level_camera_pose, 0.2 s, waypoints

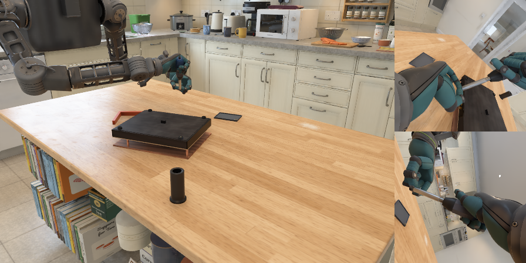R -22 279 1278, 89 46 0, 29 -57 77, 0, tips 65 96 78, 21 32 76, 5 29 62, -11 31 64. L -78 372 1365, -15 39 -91, -98 -19 8, 0, tips 17 -41 105, 19 -53 108, 6 -45 63, -10 -43 56. Base. Camera 521, 0 38 92, 100 1 0
R495570570589546500529443577000t500500500i500500500m500500500r500500500 L480593591485539409402481508000t500500500i500500500m500500500r500500500 B500500500

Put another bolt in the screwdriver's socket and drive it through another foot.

R495570570589546500530443576000t500500502i501501496m500503496r500502496 L481592591485539409402481508000t502494496i501505497m500500501r500500501
